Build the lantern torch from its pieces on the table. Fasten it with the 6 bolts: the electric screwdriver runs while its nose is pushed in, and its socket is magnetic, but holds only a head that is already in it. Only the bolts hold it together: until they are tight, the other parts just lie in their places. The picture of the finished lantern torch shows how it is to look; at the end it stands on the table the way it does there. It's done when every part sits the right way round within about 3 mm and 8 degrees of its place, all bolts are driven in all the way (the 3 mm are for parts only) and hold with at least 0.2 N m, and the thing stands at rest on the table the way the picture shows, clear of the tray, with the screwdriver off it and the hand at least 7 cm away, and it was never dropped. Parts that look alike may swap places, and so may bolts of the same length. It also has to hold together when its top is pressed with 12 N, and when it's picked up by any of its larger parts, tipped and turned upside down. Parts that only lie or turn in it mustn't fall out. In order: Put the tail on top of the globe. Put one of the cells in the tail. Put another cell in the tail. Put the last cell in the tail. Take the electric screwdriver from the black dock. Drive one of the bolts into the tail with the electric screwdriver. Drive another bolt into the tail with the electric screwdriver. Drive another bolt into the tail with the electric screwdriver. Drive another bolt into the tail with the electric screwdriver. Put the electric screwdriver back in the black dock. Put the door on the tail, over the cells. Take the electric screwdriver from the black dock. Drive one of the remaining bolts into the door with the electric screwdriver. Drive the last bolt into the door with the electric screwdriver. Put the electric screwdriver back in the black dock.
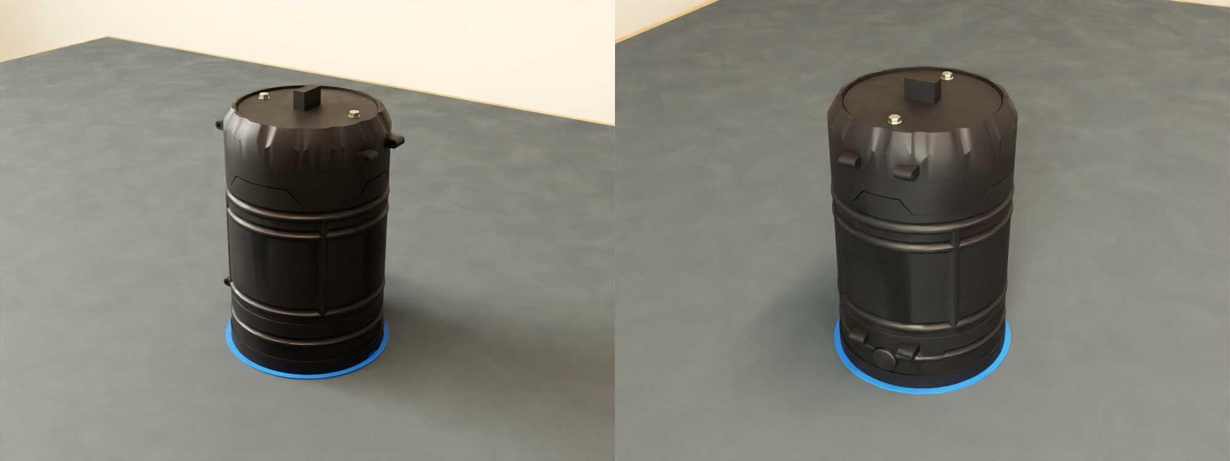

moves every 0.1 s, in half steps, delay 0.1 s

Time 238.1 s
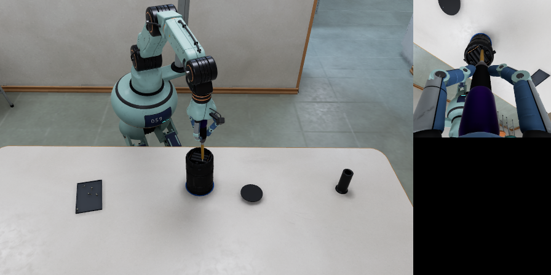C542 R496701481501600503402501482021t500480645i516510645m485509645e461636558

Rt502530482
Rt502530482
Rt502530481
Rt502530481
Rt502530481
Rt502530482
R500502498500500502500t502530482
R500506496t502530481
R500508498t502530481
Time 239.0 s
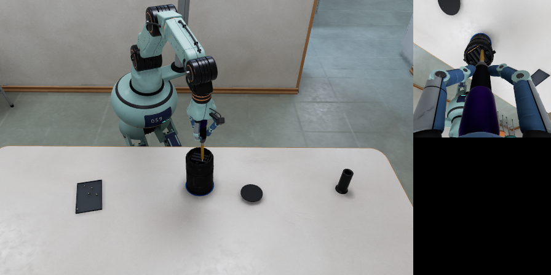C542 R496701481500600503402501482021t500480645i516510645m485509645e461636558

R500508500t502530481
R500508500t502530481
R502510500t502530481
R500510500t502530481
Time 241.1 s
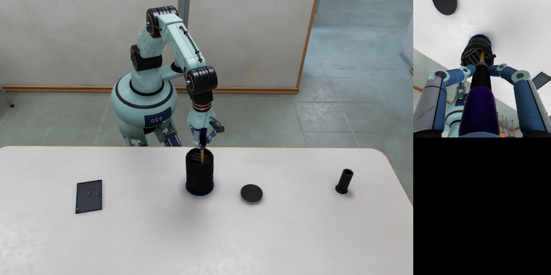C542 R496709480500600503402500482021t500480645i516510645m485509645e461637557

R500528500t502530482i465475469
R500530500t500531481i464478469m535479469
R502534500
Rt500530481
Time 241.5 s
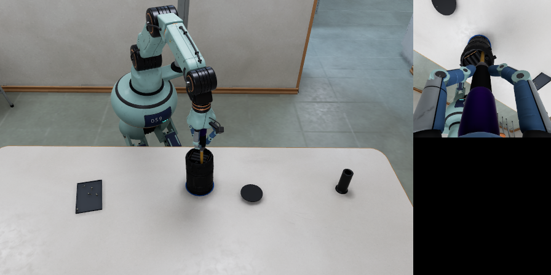C542 R496710481500600502402500482021t500480645i516510645m485510645e461637557

hold
R500528498502500500500
R498530498
R498530498
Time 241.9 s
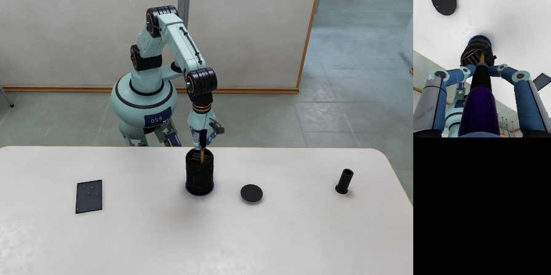C542 R496711481500600502402501482021t500480645i515510645m485509645e461637557

hold
R502530498
R500532496i458485469m527473472
hold
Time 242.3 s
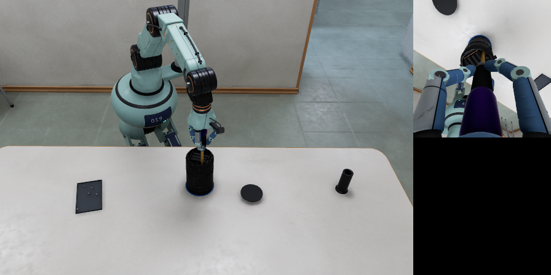C542 R497711481500600502402501480023t500481645i522499644m498518642e461637557

Ri459493472m519469476
Rm519469475
hold
hold
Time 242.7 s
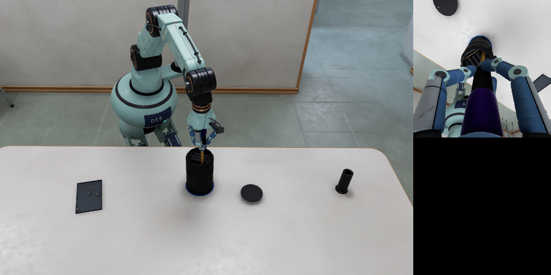C542 R496711481501600502402502481023t500481645i520495643m501519641e461637558

hold
hold
R498534498
hold
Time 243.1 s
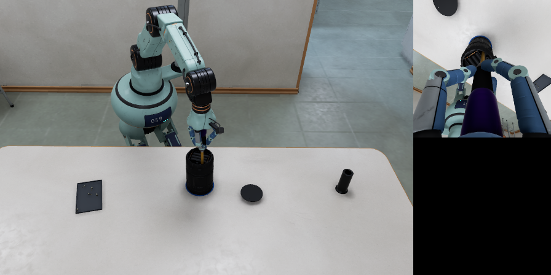C542 R496711481501600502402502481023t500481645i520495643m500519641e461637558

hold
hold
hold
hold
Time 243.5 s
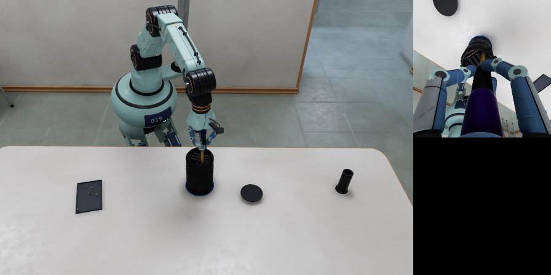C542 R496711481502600502402502481023t500481645i520495643m501519641e461637558

hold
hold
hold
R498532498
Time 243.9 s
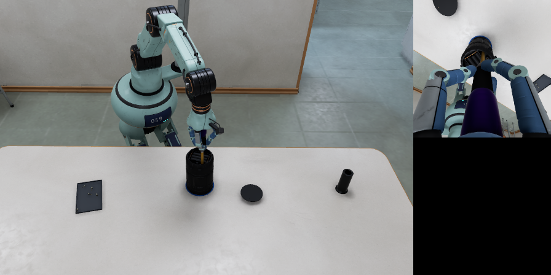C542 R496711481501600502402502481023t500481645i520495643m501519641e461637557

hold
R498532498
hold
R498534498
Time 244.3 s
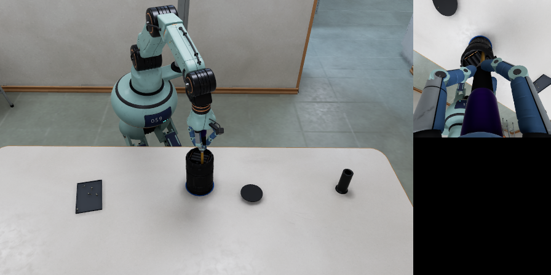C542 R496712481501600502402502481023t500481645i520495643m501519641e461637557

hold
hold
R498532498
hold
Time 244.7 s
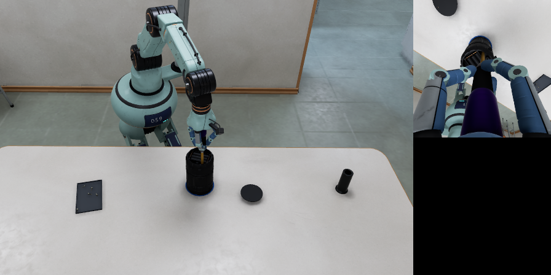C542 R496712481501600502402502481023t500481645i520495643m501519641e461637557

R498532498
hold
R498534498
Ri462496473
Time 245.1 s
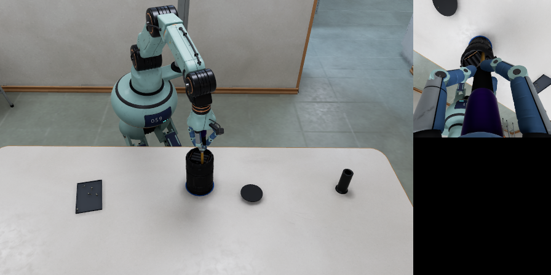C542 R496712481501600502402502481023t500481645i519495643m501519641e461637557

hold
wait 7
Rt500527483i463495473m517471477
R498534500t500514493i482495490m510485490
Rt500499500i500500501m499500500
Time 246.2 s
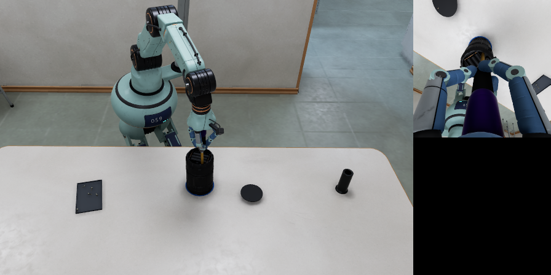C542 R497712481502600502402502481022t500482644i517492642m504520640e461637558

Rt500498500i502501500m498501500
Rt500496500i503503500m496502500
Rt500489501i510513502m483506503
Rt500486501i510521503m475503505
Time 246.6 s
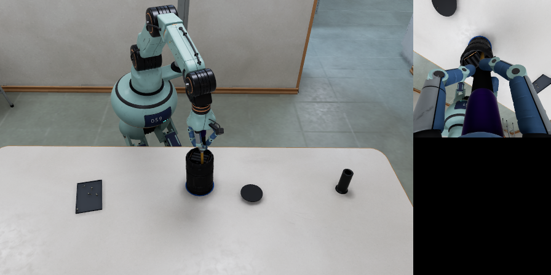C542 R496712481501600502402501482028t500479645i520492642m502522640e461637558

Rt500491501i510521503m476498505
Rt500499501i502513502m486497503
Ri499506501m493493502
Ri497502501m496494501
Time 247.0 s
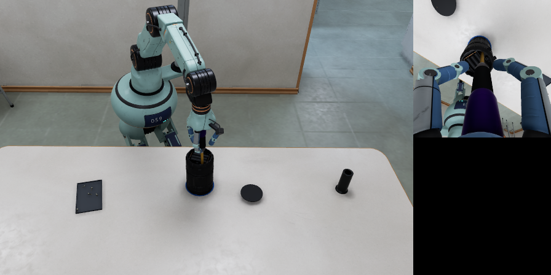C542 R496712481501600502402501482048t500467646i530512645m479522645e461637558

Rm497495501
hold
R500534498502500500500
R502534496498500500500t500501500i499500500m501499500
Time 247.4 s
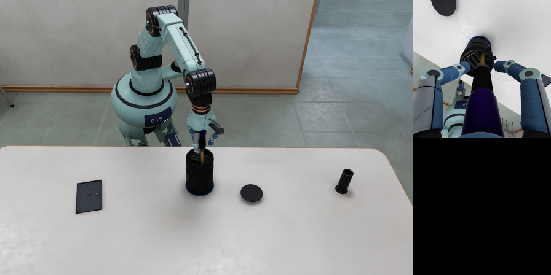C542 R496712481501600502402501482046t500469647i527515647m473516647e461637558

R502534496498500500500t500505500i496498500m504497500
hold
Rt500505500i496498500m504497500
Rt500505500i496498500m504497500
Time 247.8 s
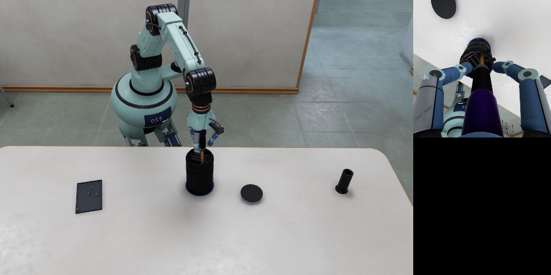C542 R496712480502600499402501481039t500473647i525514647m476514647e461636558

Rt500505500i496498500m504498500
Rt500505500i496498500m505498500
Rt500505500i496497500m505498500
Rt500501500i496497500m501500500
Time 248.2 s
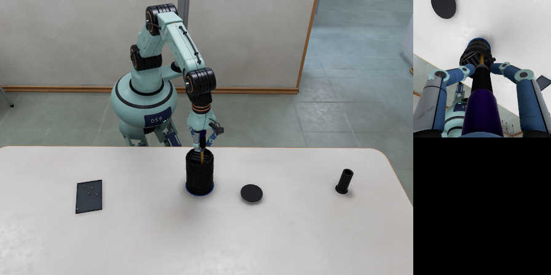C542 R496712480502600499402501481029t500478647i520512647m480511647e461636558

Ri496497500
Rt500499499i498499500m500500499
Rt500516493i483491490m519489490
Rt500528485i469483477m533481477
Rt500535478i462478466m541477466
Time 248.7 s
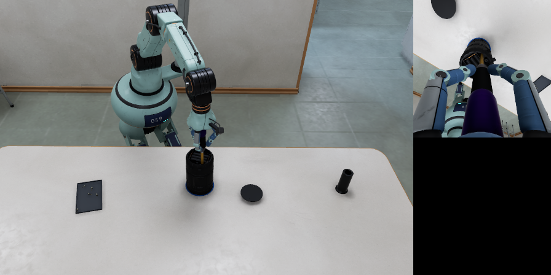C542 R496712480502600499402501481024t500480646i516509646m481511646e461636558

hold
R500512498
R498456496
R498416496
R498436502500500500500m539477466
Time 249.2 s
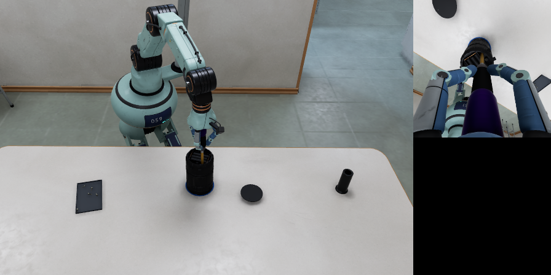C542 R497708480501600501402501481022t500482646i516509646m483511646e461636559

hold
hold
hold
R500498500
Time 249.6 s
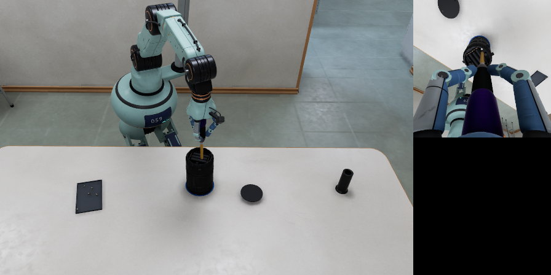C542 R496701480501600501402501481022t500482646i516509646m483511646e460635559

hold
hold
hold
hold
hold
hold
hold
hold
hold
hold
hold
hold
hold
hold
hold
hold
hold
hold
hold
hold
hold
Rt500532479
hold
hold
hold
hold
hold
hold
hold
hold
hold
hold
hold
hold
hold
hold
hold
Rm539477465
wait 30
R498496500
R490494500
R478492501498502498500
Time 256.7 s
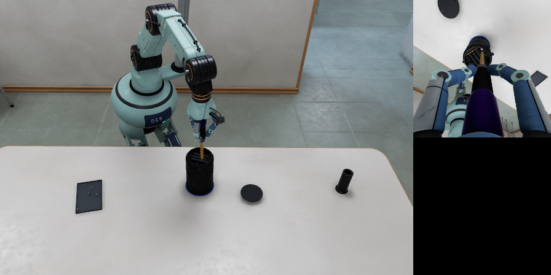C542 R496700480501600501402501481022t500482646i516509646m482511646e460635559

R460492504494504496500
R440494507488508493500
R421500512482512491500
R413508518479516489500
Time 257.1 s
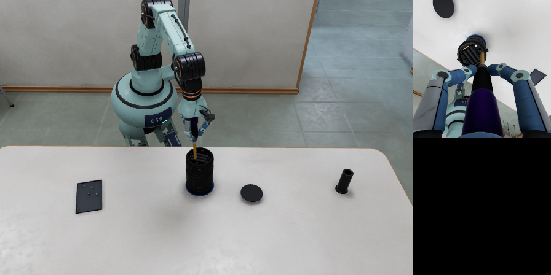C542 R488699480504600496401504485022t500482646i516509646m482511646e455629564

R409514520477518487500
R409518518479518487500i463479467
R411524514481518489500
R413530512481516489500
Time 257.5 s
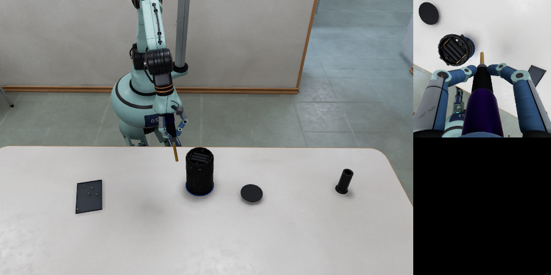C542 R469703483513597478401512496022t500482646i516509646m482511646e446619579

R417532514482516491500
R421534514482516491500
R421536512482516491500
R417538512482516493500
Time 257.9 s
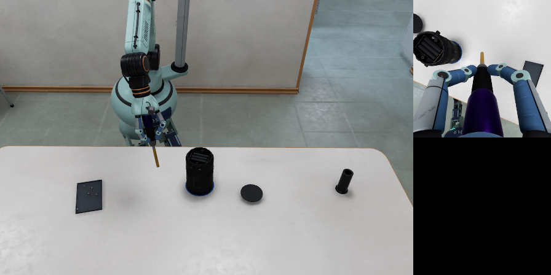C542 R451710485517591463402521506022t500482646i516509646m483511646e442615587

R417542510482516493500
R420544508484516493500
R420546508484516493500
R424548506482516495500
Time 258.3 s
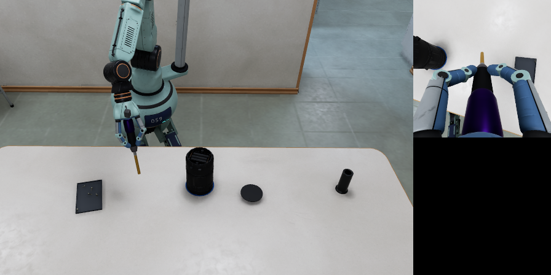C542 R435718487517585451405527513022t500482646i516509646m482511646e439615587

R428550504482516497500
R428552504482516497500
R428554506482514497500
R428554506480514499500
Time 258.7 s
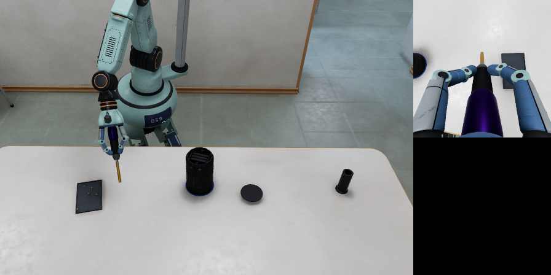C542 R416730488513576437409534522022t500482646i516509646m483511646e434618580

R432556505478514499500
R434558505478514499500
R438560505476516501500
R440564505476514501500
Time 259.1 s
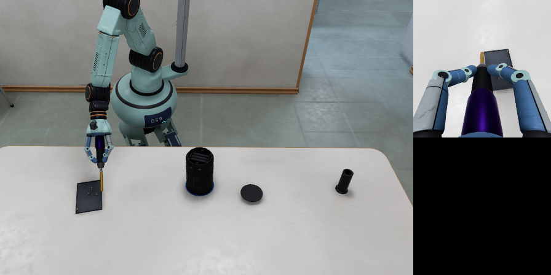C542 R400742489507566425412539526022t500482646i516509646m483511646e423625567

R444562505476512501500
R454556504478510503500
R466544504482508503500
R476532503486506501500
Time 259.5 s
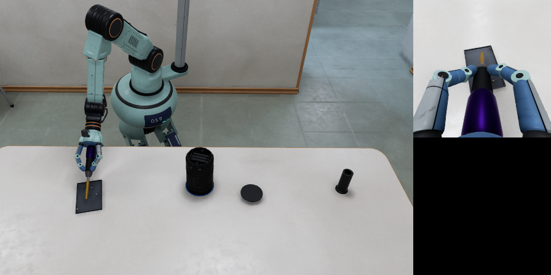C542 R389754490500554416414543527022t500482646i516509646m483511646e409639553

R486518501492504500500
R494510500496502500500
hold
R500500500
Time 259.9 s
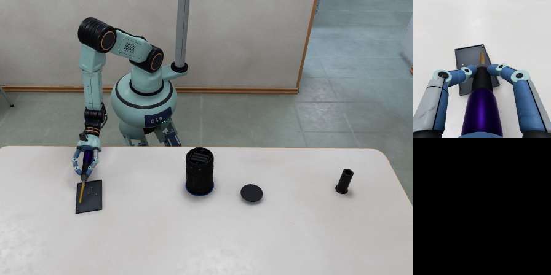C542 R384760490496546411414544527022t500482646i516509646m483511646e404646548

hold
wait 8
Rm540477464
R498500494
R497502488
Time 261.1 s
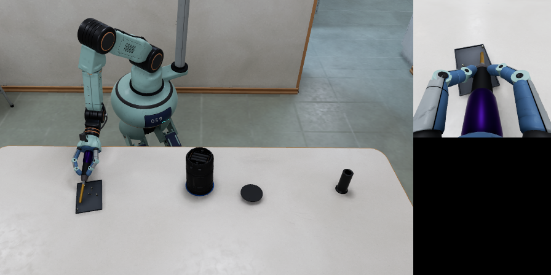C542 R384761490496546411414544527022t500482646i516509646m483511646e404647548

R497506486
R495508488
R492506490m539477465
R492504490
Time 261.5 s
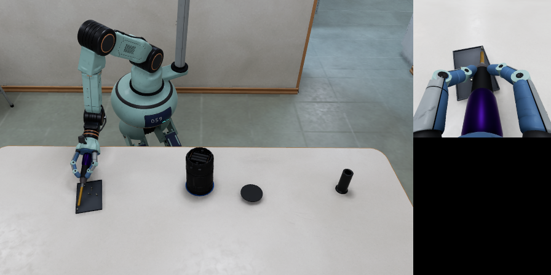C542 R383762487496545411414544527022t500482646i517508646m483511646e403648547

R494502490i462480467
R498502492
R498502494
hold
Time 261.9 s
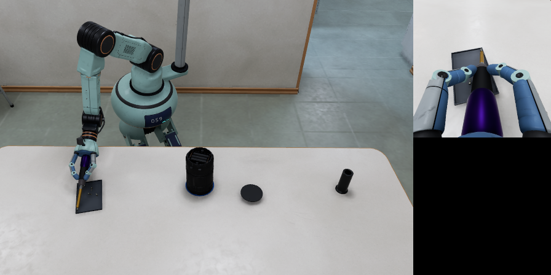C542 R382762485497545411414545526022t500482646i517508646m483510646e403649547

hold
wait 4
R498500496
R498500494
R498500492
